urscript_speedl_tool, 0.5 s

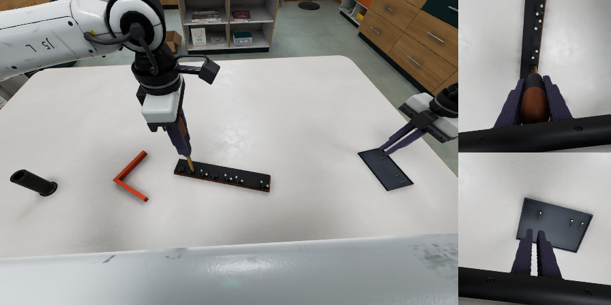R 510 455 320, -5 100 0, 33 1 -94, 9. L -113 344 259, 0 100 0, 5 0 -100, 32. Base. Camera 520, 0 83 56, 100 0 0

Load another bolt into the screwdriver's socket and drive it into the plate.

speedl(in_tool([0.034, 0.011, 0.059, -0.02, 0.07, 0.16]), a=5) # right
rq_move(236) # right
speedl(in_tool([0.000, 0.000, 0.000, 0.00, 0.00, 0.00]), a=5) # left
rq_move(211) # left
set_base([0.000, 0.000, 0.000])
